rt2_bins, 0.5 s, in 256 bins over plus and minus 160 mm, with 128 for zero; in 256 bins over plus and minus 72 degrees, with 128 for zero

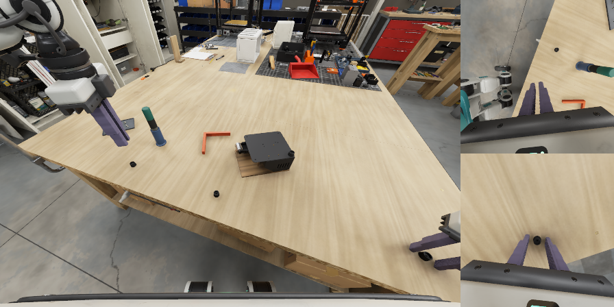R 221 -541 14, 0 -1 -100, -76 -65 1, 42. L 453 289 232, -1 0 -100, 98 18 -1, 10. Base. Head 0 48. Camera 149 0 513, 67 0 -74, 0 -100 0

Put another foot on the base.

0 128 128 128 128 128 128 255 128 128 128 128 128 128 236 128 128 128 128 128
